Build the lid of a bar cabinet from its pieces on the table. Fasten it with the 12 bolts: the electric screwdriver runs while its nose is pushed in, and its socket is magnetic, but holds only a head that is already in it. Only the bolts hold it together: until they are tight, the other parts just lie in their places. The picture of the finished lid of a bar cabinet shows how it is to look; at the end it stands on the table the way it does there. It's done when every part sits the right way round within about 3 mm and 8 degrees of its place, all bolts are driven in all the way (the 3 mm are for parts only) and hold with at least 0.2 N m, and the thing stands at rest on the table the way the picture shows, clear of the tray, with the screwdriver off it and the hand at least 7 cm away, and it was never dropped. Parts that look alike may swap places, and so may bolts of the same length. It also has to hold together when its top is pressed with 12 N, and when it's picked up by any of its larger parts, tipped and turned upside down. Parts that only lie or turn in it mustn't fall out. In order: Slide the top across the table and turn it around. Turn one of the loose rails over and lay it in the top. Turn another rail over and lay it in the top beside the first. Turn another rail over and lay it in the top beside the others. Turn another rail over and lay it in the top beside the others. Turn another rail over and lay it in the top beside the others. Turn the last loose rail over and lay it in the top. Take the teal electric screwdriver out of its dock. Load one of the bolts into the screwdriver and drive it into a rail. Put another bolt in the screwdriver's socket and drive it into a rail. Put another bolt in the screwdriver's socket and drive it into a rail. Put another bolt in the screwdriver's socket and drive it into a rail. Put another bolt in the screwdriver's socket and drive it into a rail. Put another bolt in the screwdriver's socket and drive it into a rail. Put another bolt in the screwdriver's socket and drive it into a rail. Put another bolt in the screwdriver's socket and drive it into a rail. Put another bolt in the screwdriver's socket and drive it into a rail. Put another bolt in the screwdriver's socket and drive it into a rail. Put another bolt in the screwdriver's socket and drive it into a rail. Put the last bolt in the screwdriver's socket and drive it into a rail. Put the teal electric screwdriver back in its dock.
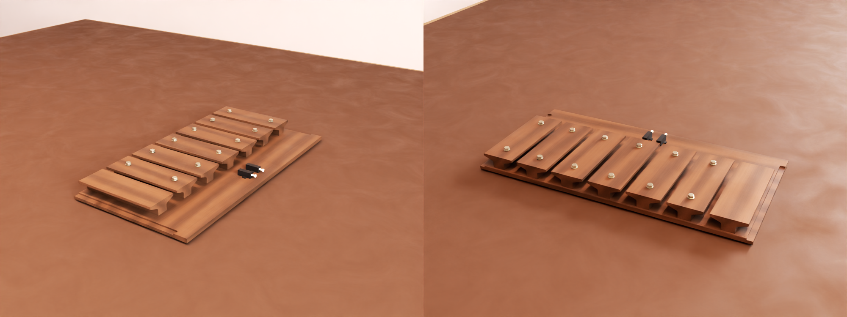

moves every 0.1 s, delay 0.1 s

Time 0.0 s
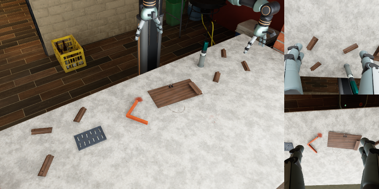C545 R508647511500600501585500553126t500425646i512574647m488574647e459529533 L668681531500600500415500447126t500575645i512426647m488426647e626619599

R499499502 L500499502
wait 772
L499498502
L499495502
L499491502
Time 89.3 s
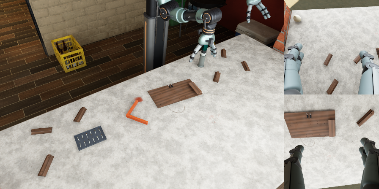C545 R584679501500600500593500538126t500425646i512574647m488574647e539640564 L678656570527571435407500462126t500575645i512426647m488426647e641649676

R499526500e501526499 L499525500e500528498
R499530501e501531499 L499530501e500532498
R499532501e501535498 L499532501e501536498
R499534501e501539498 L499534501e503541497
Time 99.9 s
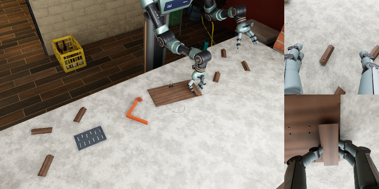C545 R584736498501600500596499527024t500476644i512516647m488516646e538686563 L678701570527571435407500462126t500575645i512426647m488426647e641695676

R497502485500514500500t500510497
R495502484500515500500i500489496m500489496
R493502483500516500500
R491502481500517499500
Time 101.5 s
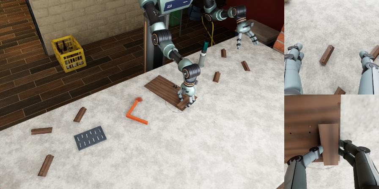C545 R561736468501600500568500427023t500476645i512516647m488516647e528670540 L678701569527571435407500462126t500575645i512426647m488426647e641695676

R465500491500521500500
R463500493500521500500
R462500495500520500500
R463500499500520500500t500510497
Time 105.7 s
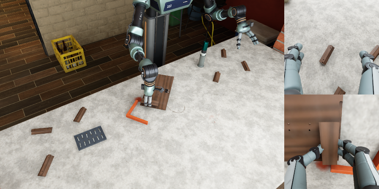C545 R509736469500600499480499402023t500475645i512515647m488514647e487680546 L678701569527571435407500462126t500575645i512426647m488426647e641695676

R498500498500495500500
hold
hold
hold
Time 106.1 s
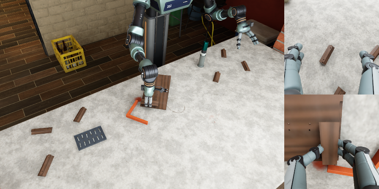C545 R509736468500600499486499401023t500475645i512515647m488514647e487680545 L678701570527571435407500462126t500575645i512426647m488426647e641695676

hold
hold
hold
hold
hold
Rt500512497
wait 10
R497500501500501500500
R496499501499502500500
R494499502499504500500
R493499504500504500500
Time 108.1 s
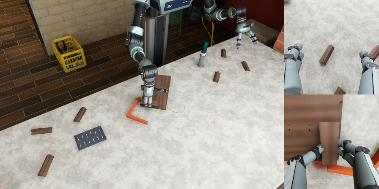C545 R509736468500600499485499401023t500475645i512515647m488514647e487680545 L678701569527571435407500462126t500575645i512426647m488426647e641695676

R492499504500504500500
R492499504500504500500
R493500504500504500500
R494500503500504500500
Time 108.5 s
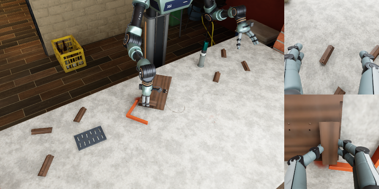C545 R505736469500600498478498402023t500475645i512515647m488514647e483680547 L678701569527571435407500462126t500575645i512426647m488426647e641695676

R494500503500504500500
R495500502500503500500
hold
R496500502
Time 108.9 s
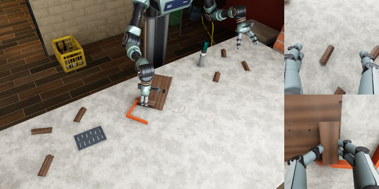C545 R504736470500600498474498404023t500475645i512515647m488515647e482680547 L678701569527571435407500462126t500575645i512426647m488426647e641695676

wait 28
Rm500488495
hold
hold
hold
hold
hold
hold
hold
hold
hold
hold
hold
hold
hold
hold
hold
hold
hold
hold
hold
hold
hold
Rt500511497 Lt500499500i500501500m500501500
Rt500505499i500495498m500494498 L499497501t500497501i500502501m500502501
R496499502t500499500i500501500m500501500 L499493501t500488504i500509503m500509503
R496498502t500498500i500502500m500502500 L501494499502501500500t500480505i500516504m500516504
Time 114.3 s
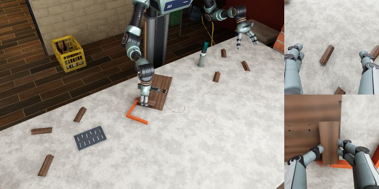C545 R504736470500600498473498404023t500475645i512515647m488515647e482680547 L678701569527571435407500462126t500574646i512427647m488427647e641695676

R496498502t500500499i500499500m500500499 L504500496506503500500t500470505i500524505m500524505
R498497501t500499500i500501500m500501500 L507512493514505500500t500480503i500516503m500516503
R500496500 L508523492522508501500t500481500i500515501m500515501
R500495500t500490501i500515499m500515500 L508528491526512503500t500494498i500506499m500506499
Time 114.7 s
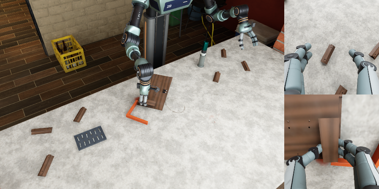C545 R503736470499600499473499404028t500473645i512518648m488517647e481680547 L680703567523579443406505467081t500546652i512448652m488448652e640696662

R500494501t500492501i500513499m500512500 L507528492528514504500t500490497i500509499m500509499
R500492502t500489500i500515499m500513500 L507526493527514505500t500488495i500511497m500511497
R500490502t500495499i500507499m500507499 L507526493527514506500t500485494i500514496m500514496
R500490501t500500499i500503500 L508525493523513506500t500484493i500516495m500516495
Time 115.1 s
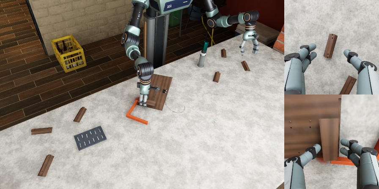C545 R503733470499600498473498404050t500463646i512531647m488530647e480679547 L683716565509596475401507489055t500533648i512460650m488460650e640691638

R501490501t500504500 L507523493518511505500t500482492i500519494m500519494
R501489501m500501500 L505519495513508504500t500488494i500514495m500514495
R500488502 L503513498508504502500i500508496m500508496
R502483503499500499500 L501507500504502501500t500499497i500502497m500502497
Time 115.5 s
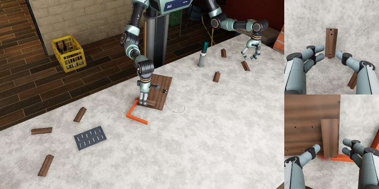C545 R504730470499600498473498404050t500466645i512533647m488532646e479678547 L685725562500600498400500504018t500515640i512480643m488480643e641685626

R505477505499501499500 Lt500501498i500500498m500500498
R514473509497504496500 Lt500501498i500499498m500499498
R525474513493507493500 Lt500501498
R535478517490511489500 Li500500498m500500498
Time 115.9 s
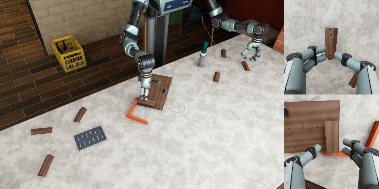C545 R506722472502600496471497404050t500466645i512533647m488533646e477678547 L685726562500600501400500505017t500515637i512481641m488481641e641684625

R540481519488513486500
R541483520488514483500 Lt500500499
R542484522488515481500 Lt500520502i500490493m500490493
R541484521488515480500 Lt500517497i500486493m500486493
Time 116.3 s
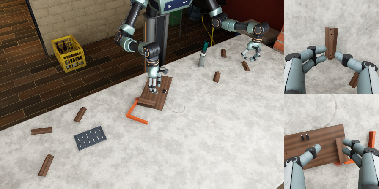C545 R522714478518596478454489412050t500466645i512533647m488533646e469680554 L685726562500600500400500505017t500515636i512481639m488481639e641684626

R541485520489514479500 Lt500514493i500489493m500489493
R541485521490512479500 Lt500505493
R540483522492511481500
R535484520493509484500 Li500500499m500500499
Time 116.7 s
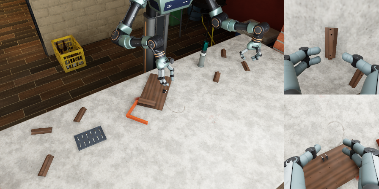C545 R542707487539581456432493427050t500466645i512533647m488533646e466686566 L685726562500600500400500505045t500531630i512469631m488469631e641684626

R530488516495506488500
R521492511497504492500
R514494507498502496500 L500499501
R508496504499501498500
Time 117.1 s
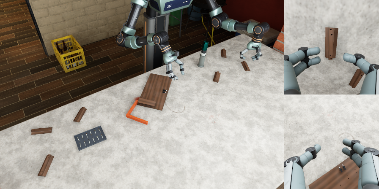C545 R553702492546572448426499433050t500466645i512533647m488533646e472693572 L685726562500600500400500505046t500532629i512469631m488469631e641684625

hold
hold
hold
hold
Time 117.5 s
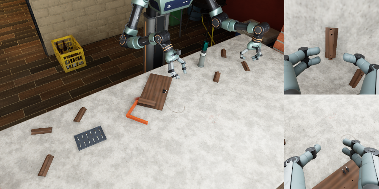C545 R555702493547571447425500434050t500466645i512533647m488533646e476694573 L685726562500600500400500505046t500532629i512469631m488469631e641684626

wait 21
L500501500
L500505500
L500510501
L500516502499500499500
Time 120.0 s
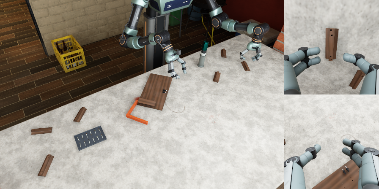C545 R555702493547571447425500434050t500466645i512533647m488533646e475694573 L686728562500600500400500505046t500532629i512469631m488469631e641684626

L501521501
L501524501
L501523500
L500519500
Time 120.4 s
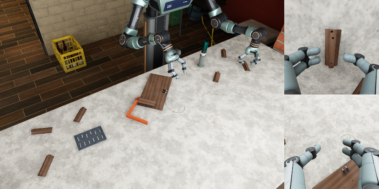C545 R555702493547571447425500434050t500466645i512533647m488533646e475694573 L686737562500600500400500505046t500532629i512469631m488469631e640686627

L500512500
L500507501
hold
hold
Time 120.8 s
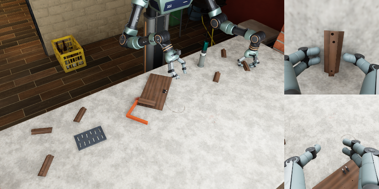C545 R555702493547571447425500434050t500466645i512533647m488533646e475694573 L686742562501600500400501505046t500532629i512469631m488469631e640686626

hold
L500499501500499500500
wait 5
L499500501
hold
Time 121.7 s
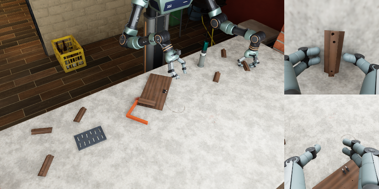C545 R555702493547571447425500434050t500466645i512533647m488533646e475694573 L686742562501600500400501504046t500532629i512469631m488469631e640686627

L499501500
L500501500
hold
L500501501
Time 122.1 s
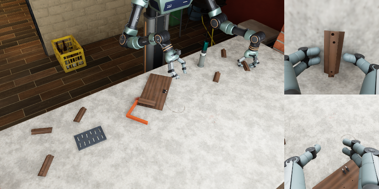C545 R555702493547571447425500434050t500466645i512533647m488533646e476694573 L686742562501600500400501504045t500532629i512470630m488470630e640686626

Lt500494500i500504500m500504500
Lt500493500
Li500505500m500505500
Li500505500m500505500
Lt500503500
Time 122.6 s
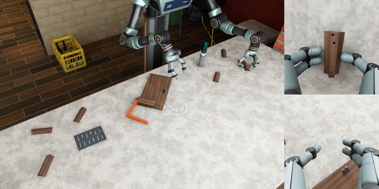C545 R555702493547571447425500434050t500466645i512533647m488533646e476694573 L686742562501600499400501504037t500527629i512473630m488473630e640686626

Li500504500m500504500
Li500504501m500504501
Li500504501m500504501
Li500504501m500504501
Li500505500m500505500
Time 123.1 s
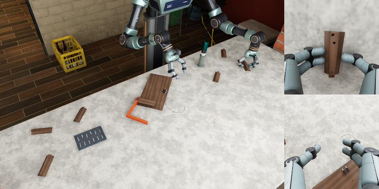C545 R555702493547571447425500434050t500466645i512533647m488533646e476694573 L687742562501600499400501504033t500529629i512479631m488479630e640686626

Li500505500m500505500
Lt500497500i500501500m500501500
Lt500493499i500501499m500501499
Li500501499m500501499
Lt500493499i500503499m500503499
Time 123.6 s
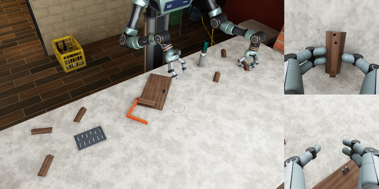C545 R555702493547571447425500434050t500466645i512533647m488533646e476694573 L686742562501600500400501504031t500529629i512481631m488481631e640686626

R501500501500499500500t500497500i500503500m500504500 Li500504499m500504499
R504501504500497499500 L500500502
R509503507501494498500t500495500i500505500m500505500 L500498502t500494498i500505498m500505498
R517507512502488495500t500488500i500512500m500511500 L500496502t500493498
